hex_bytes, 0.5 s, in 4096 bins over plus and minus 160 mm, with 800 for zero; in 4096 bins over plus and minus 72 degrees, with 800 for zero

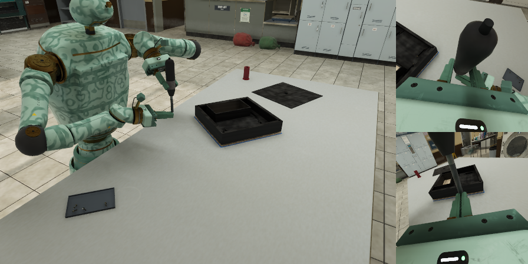R -114 495 999, 89 19 42, 43 1 -90, 2. L -106 370 1005, 53 66 -53, -71 0 -71, 35. Base. Camera 1407, 0 50 87, 100 0 0

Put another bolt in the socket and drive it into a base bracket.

8077F97FB7FD7FB7F5D968048007F680A7FC7F6C3F800800800
